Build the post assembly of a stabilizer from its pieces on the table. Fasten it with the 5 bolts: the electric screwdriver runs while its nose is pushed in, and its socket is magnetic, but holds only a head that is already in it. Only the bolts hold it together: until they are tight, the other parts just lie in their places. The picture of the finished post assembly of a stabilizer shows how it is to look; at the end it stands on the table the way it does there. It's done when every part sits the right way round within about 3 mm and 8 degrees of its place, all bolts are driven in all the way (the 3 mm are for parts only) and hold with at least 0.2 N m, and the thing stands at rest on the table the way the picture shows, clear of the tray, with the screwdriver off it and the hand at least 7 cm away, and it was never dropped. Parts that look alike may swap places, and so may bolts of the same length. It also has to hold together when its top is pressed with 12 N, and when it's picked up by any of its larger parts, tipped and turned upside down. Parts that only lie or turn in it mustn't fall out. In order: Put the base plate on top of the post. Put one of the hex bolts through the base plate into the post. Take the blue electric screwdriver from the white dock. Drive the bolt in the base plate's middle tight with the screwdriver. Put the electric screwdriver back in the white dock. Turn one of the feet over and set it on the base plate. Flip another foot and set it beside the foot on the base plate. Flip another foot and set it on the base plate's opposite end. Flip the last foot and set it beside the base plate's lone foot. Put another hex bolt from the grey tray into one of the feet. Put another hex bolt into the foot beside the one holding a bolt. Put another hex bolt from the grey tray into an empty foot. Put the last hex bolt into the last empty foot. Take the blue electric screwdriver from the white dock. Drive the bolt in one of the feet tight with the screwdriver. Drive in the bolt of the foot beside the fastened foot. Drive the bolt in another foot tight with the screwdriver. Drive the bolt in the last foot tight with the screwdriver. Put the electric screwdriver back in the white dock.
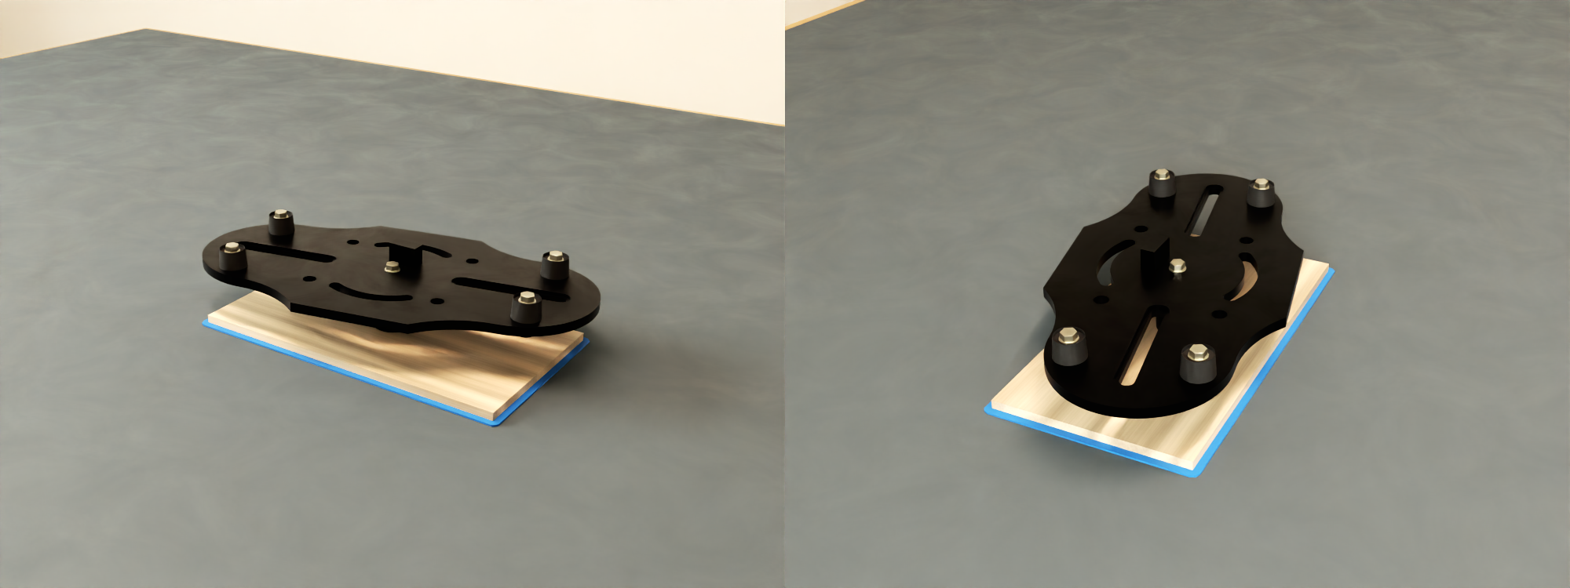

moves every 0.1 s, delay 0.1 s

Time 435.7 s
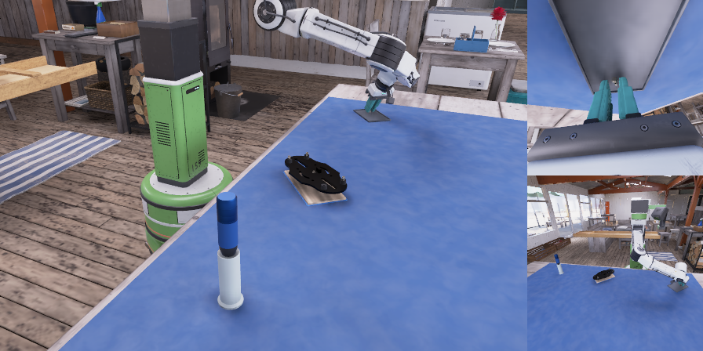C527 R613638668482587546407500463015e593561568

R500502500
R499502500
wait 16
R499502500500500500485
hold
hold
hold
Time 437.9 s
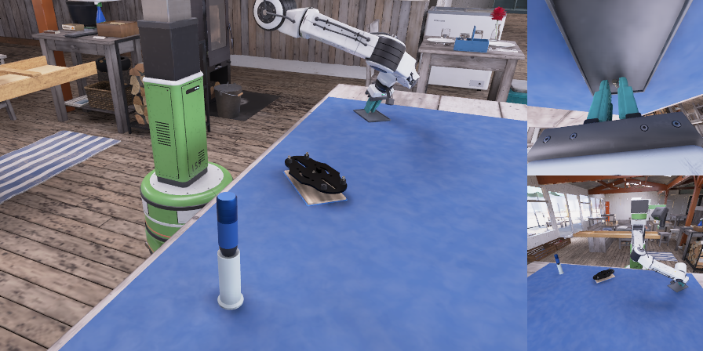C527 R613639668482587546407500463015e593562568

hold
hold
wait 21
R500500500
R499497500
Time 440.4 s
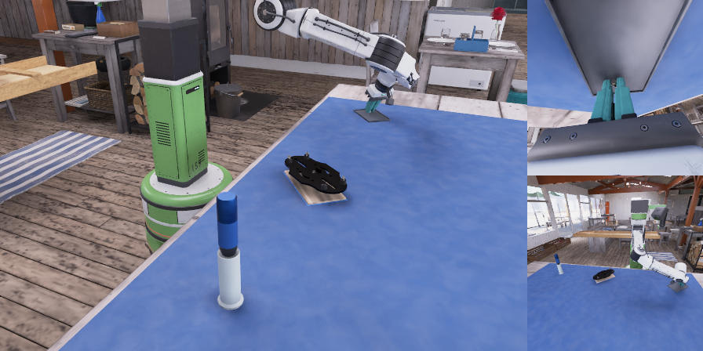C527 R613639668482587547407500463008e593562568

R498494498499499500500
R497490495499498500500
R495486490498497500500
R493483485497495499500
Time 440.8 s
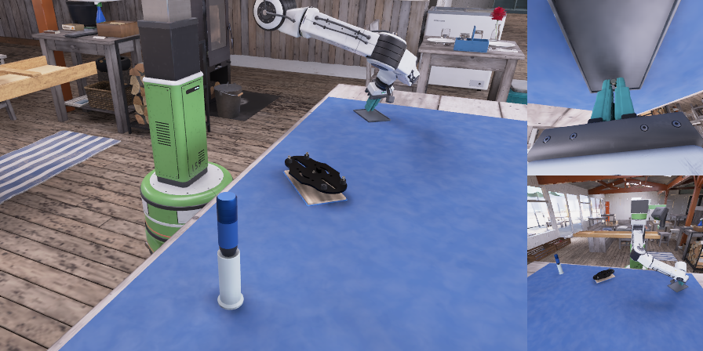C527 R612636666481587545408500462008e593560567

R489481477497493498500
R486480470496492498500
R483480461495490498500
R480480456494489497500
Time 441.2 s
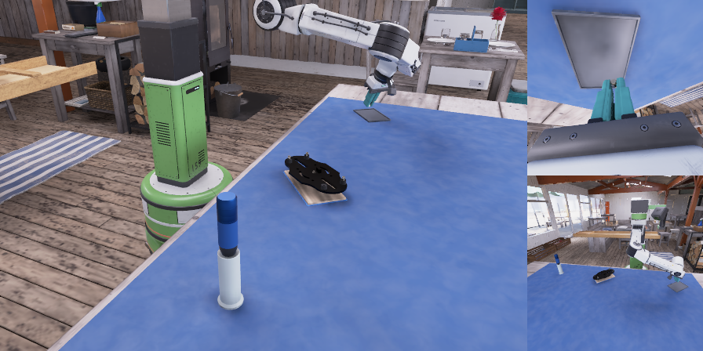C527 R607628656480590539412500453008e592552560

R477484452494488497500
R476487450494487497500
R476490448494487497500
R476492447494488496500
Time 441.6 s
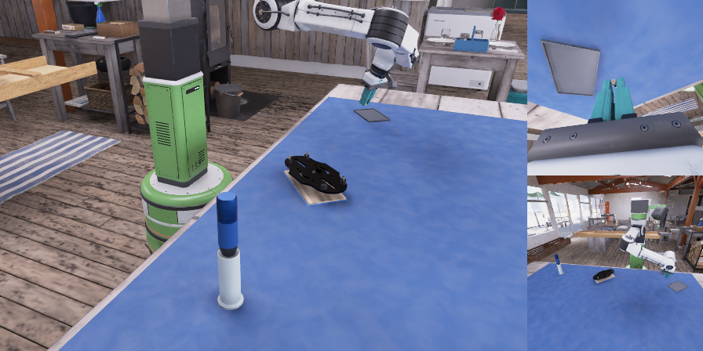C527 R598621636479594527422500438008e586541547

R477494447495488496500
R478494448495488496500
R478494448495488495500
R477495448495488495500
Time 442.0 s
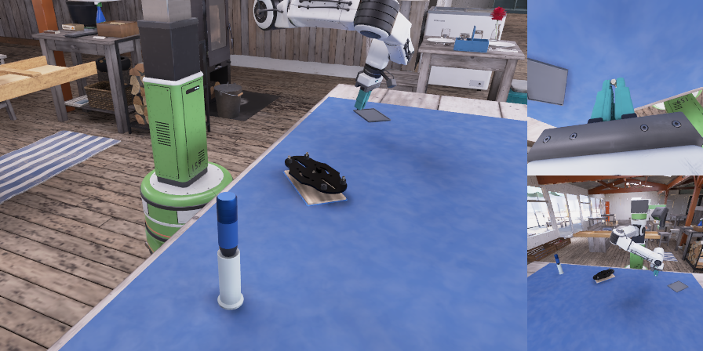C527 R588619614481597517433500425008e574531534

R478495448495488495500e459482472
R479495449496488495500
R479496449496488495500
R478497448496488494500
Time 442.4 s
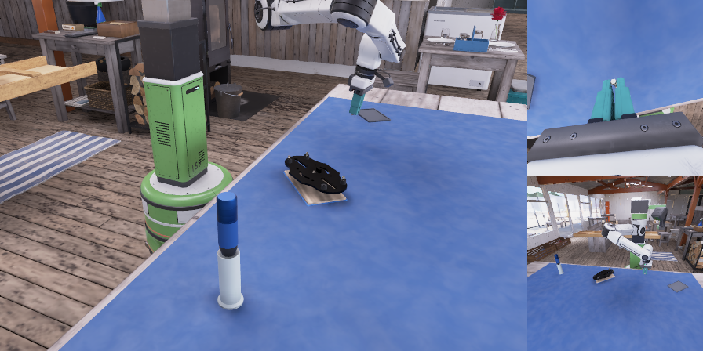C527 R579617592487599509447500415008e556523522

R477497449496488494500
R477497449497488494500
R477498448497488494500
R476499447497488494500
